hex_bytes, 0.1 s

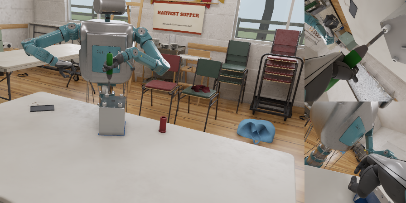R -485 465 1696, 32 94 13, 82 -34 46, 3, tips 18 34 106, 19 60 108, 6 43 74. L -220 352 1503, -8 20 -98, 98 -17 -11, 0, tips 18 -62 117, 21 -68 124, 5 -38 120. Base. Camera 1459, 2 33 94, 100 -7 0

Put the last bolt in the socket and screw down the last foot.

800800800800800800F8F8008008008008008008008008007FF7E780A800800800FFF800800800800800800800800800800800800
